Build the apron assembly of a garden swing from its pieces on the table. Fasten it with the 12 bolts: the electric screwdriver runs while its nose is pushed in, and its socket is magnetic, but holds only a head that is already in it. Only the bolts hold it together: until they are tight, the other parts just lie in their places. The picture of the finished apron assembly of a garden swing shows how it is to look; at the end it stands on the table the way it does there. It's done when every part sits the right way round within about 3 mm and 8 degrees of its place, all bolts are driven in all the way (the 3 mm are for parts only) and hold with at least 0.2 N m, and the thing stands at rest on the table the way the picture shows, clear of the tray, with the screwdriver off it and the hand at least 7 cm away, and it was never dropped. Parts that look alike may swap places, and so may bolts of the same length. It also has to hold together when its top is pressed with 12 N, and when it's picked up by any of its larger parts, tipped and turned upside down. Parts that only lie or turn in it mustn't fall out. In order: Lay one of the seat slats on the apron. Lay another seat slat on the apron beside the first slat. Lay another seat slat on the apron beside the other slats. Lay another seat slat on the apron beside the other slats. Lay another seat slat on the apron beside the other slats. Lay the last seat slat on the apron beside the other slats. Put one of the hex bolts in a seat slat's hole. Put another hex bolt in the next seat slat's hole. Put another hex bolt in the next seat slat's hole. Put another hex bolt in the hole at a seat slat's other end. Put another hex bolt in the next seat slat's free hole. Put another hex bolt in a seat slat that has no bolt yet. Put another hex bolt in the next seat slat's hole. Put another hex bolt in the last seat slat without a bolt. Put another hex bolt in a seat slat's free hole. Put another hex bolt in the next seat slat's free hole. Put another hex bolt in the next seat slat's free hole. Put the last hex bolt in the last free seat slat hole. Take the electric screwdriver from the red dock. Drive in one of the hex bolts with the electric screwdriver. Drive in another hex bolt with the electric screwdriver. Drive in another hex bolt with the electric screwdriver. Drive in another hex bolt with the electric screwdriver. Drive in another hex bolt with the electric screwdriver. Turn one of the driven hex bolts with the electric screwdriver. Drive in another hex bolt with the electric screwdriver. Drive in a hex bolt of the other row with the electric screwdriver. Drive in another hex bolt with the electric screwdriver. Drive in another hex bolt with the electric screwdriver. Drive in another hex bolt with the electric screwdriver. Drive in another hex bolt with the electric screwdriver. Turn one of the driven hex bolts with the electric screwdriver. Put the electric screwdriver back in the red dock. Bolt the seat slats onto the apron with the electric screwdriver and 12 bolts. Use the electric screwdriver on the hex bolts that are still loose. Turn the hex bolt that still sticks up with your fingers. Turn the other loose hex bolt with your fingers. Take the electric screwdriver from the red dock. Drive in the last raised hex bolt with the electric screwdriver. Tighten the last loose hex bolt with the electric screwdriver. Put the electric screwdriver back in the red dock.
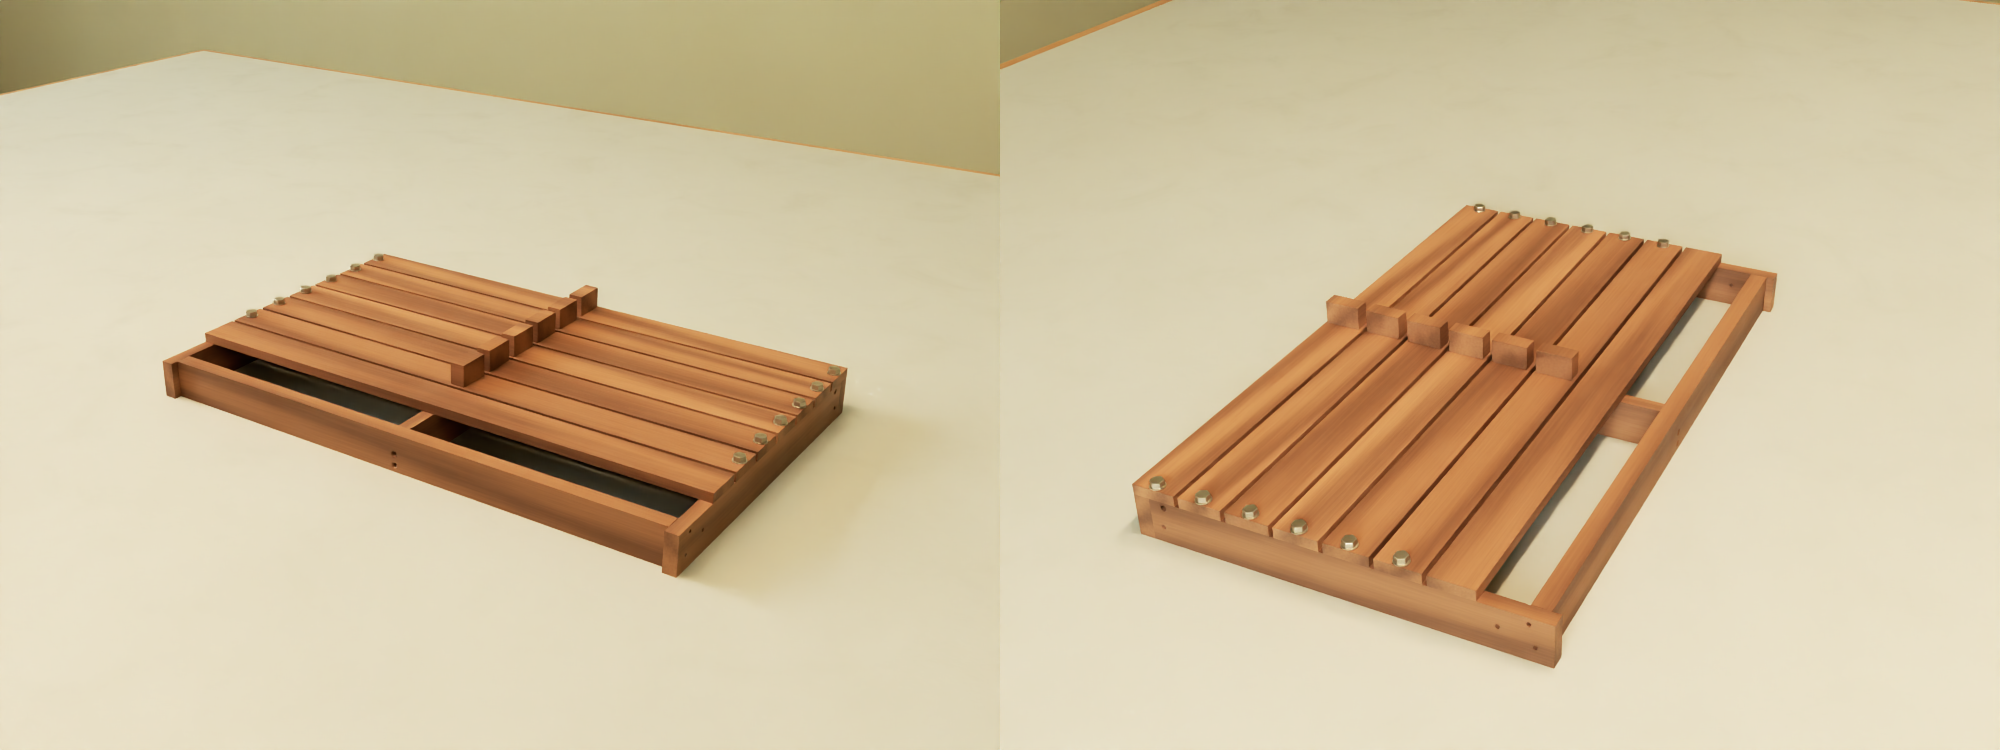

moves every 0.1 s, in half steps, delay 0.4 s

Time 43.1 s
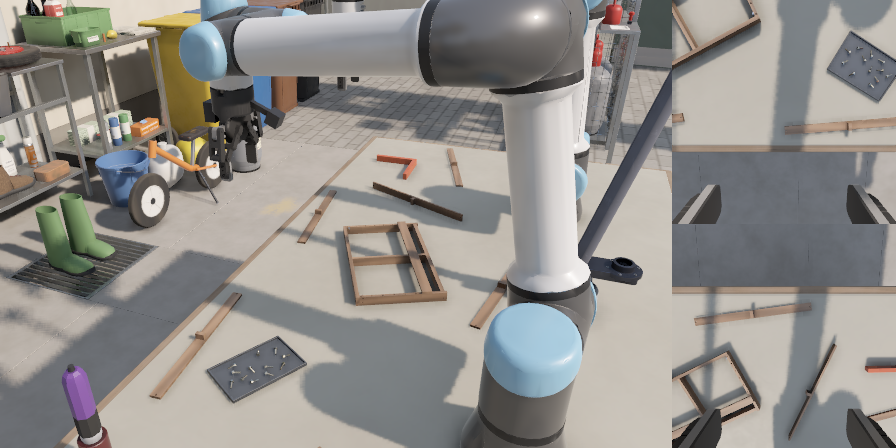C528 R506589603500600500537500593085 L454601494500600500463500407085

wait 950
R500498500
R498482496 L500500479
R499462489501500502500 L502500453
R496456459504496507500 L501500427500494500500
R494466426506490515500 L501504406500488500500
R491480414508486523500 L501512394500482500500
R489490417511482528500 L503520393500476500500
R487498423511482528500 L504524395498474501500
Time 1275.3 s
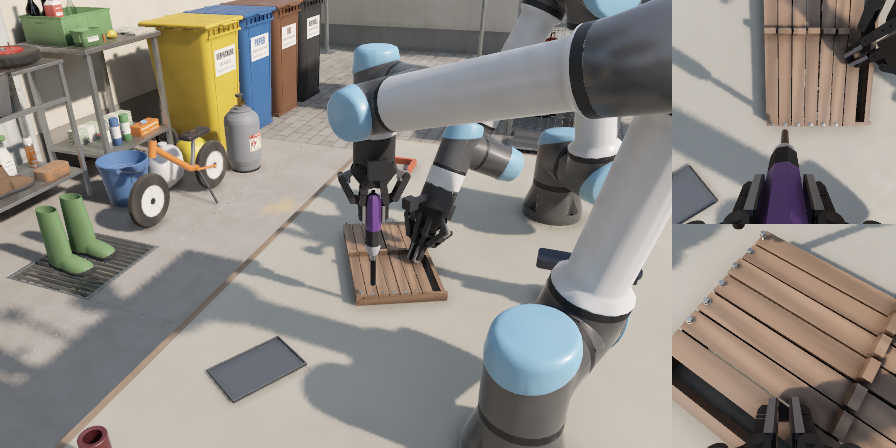C528 R542662519465590473438500578009 L516621487500600500600500509028

hold
hold
hold
hold
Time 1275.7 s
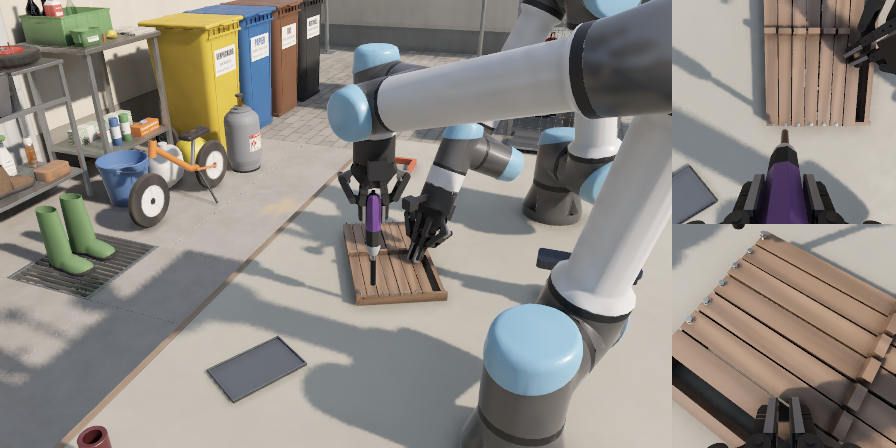C528 R542662519465590473438500578009 L516621487500600500600500509028

hold
hold
hold
hold
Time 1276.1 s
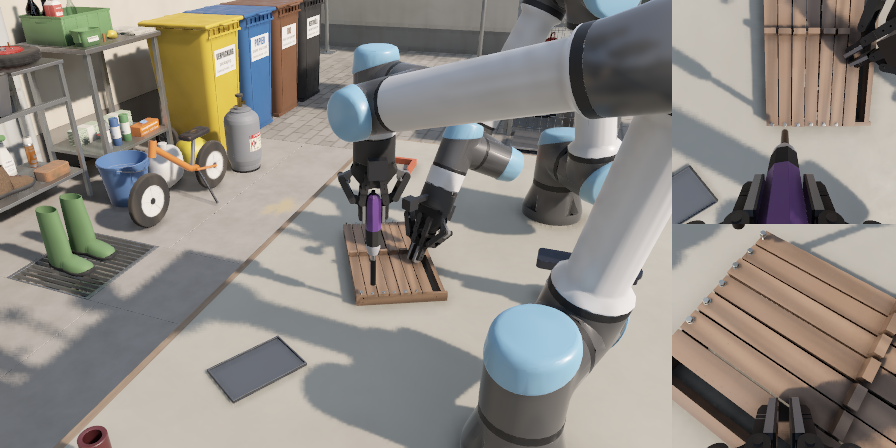C528 R542662519465590473438500578009 L516621487500600500600500509028

hold
L500500500
L499506503
L499514507
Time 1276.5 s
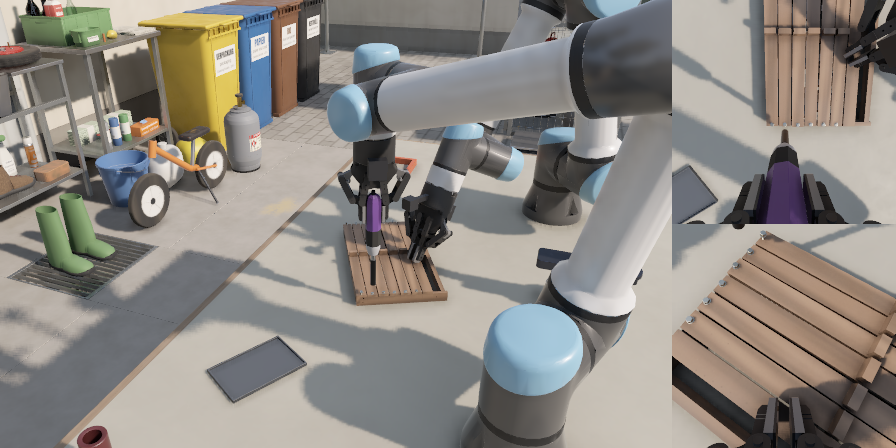C528 R542662519465590473438500578009 L516621487500600500600500509028

L499516507
L499514507
L500510504
L500508500
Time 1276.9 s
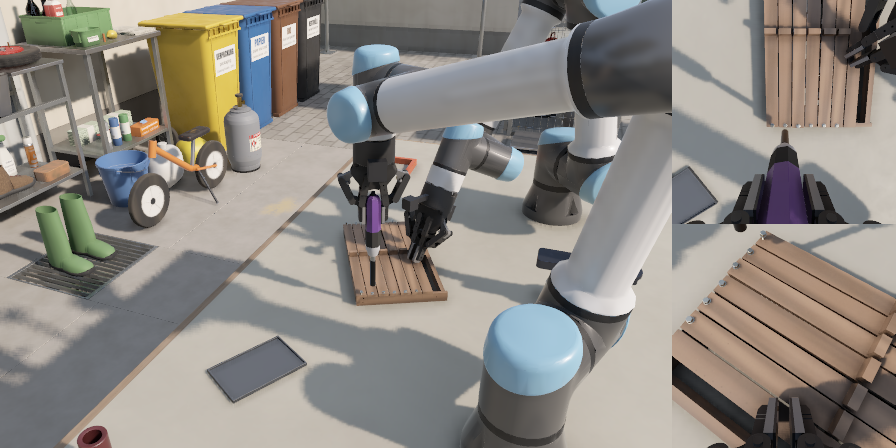C528 R542662519465590473438500578009 L516623487500600500600500509028

hold
hold
hold
hold
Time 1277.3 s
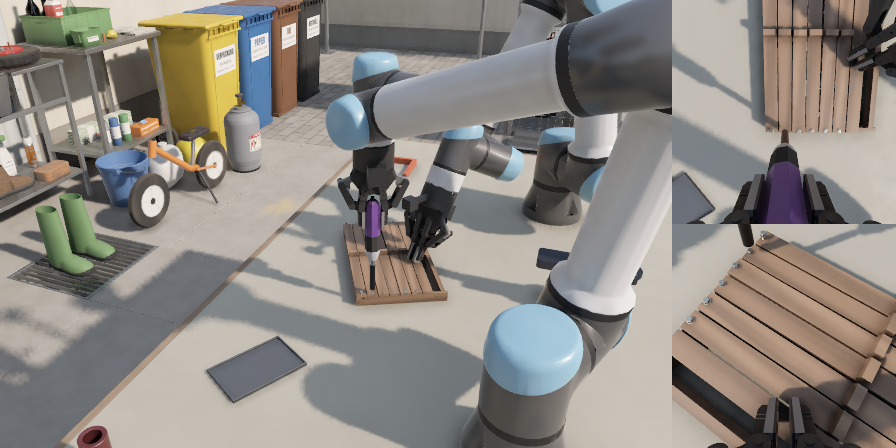C528 R542662519465590473438500578009 L516626488500600500600500509028

hold
hold
hold
hold
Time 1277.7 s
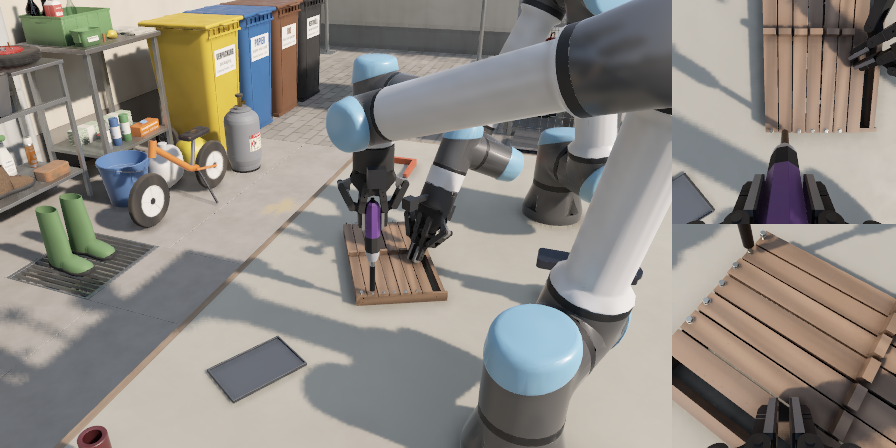C528 R542662519465590473438500578009 L516626488500600500600500509028

hold
hold
hold
hold
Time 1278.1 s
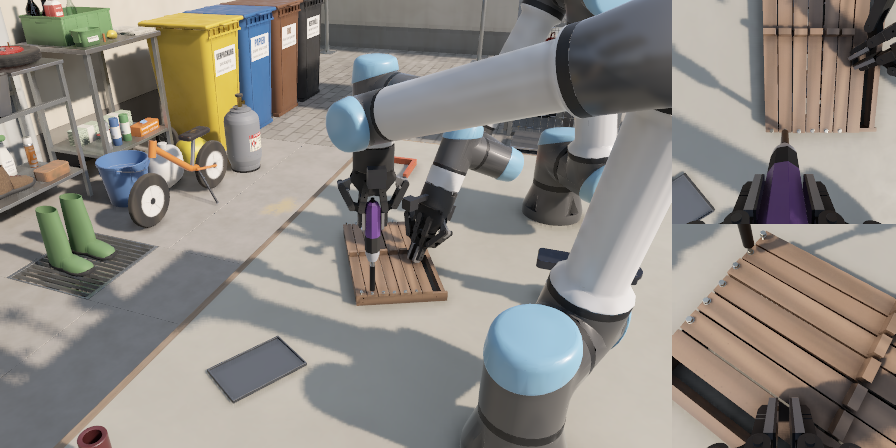C528 R542662519465590473438500578009 L516626488500600500600500509028

hold
hold
hold
hold
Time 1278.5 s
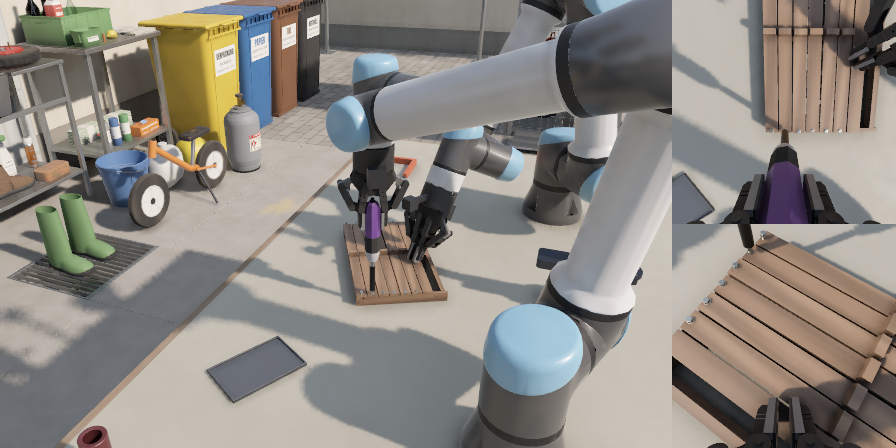C528 R542662519465590473438500578009 L516626488500600500600500509028

hold
hold
hold
hold
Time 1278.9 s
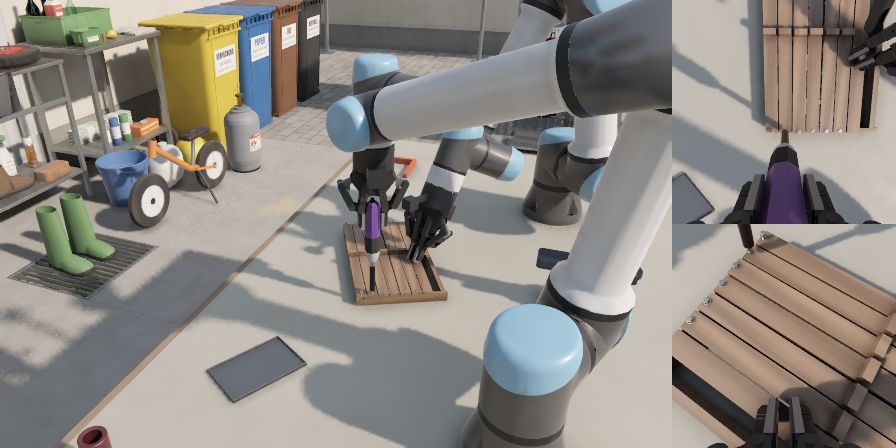C528 R542662519465590473438500578009 L516626488500600500600500509028

hold
hold
hold
hold
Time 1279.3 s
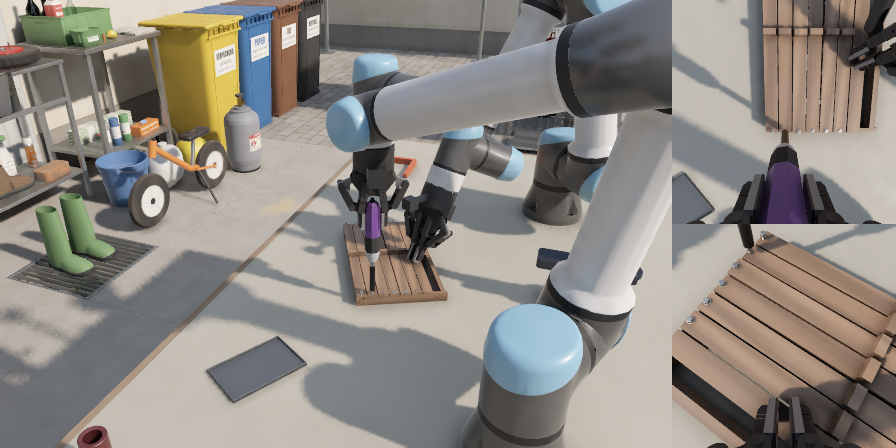C528 R542662519465590473438500578009 L516626488500600500600500509028

hold
hold
hold
hold
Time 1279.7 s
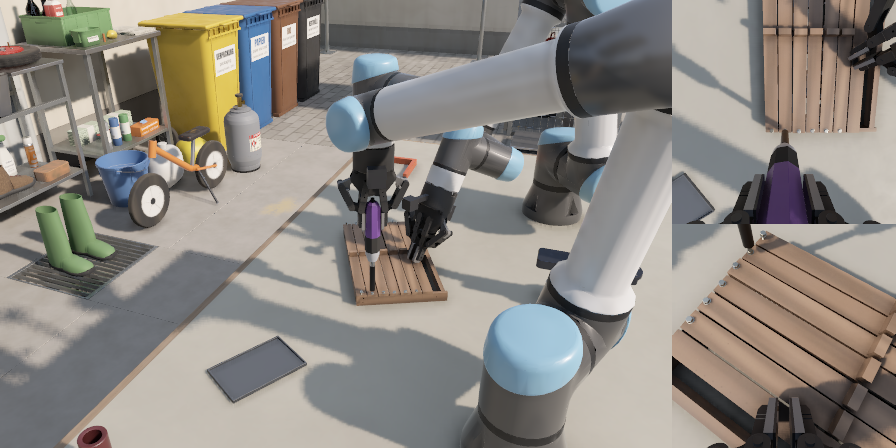C528 R542662519465590473438500578009 L516626488500600500600500509028

hold
hold
L501500502
L501502502
